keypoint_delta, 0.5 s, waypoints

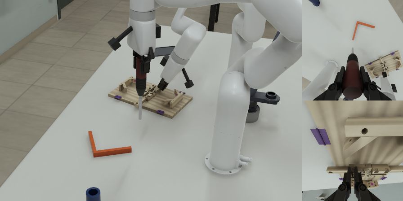R 86 836 1546, -36 91 21, -52 -1 -85, 6. L -8 561 1166, 1 100 0, -50 0 87, 34. Camera 896, 2 51 86, 100 -4 0

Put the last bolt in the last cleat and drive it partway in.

R500505497495497499501497509 L501499499515499473481500531
